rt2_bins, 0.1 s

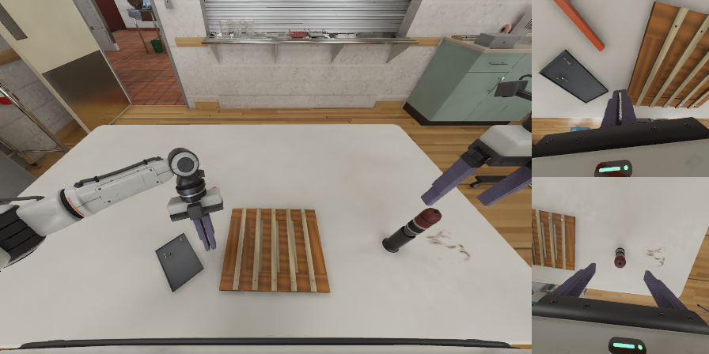R 369 -414 275, 0 0 -100, 0 -100 0, 114. L 351 163 67, -41 -13 -90, 27 -96 1, 6. Base. Head 0 48. Camera 149 0 589, 67 0 -74, 0 -100 0

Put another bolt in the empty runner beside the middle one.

0 128 128 128 128 128 128 28 132 123 128 128 118 112 255 128 128 128 128 128
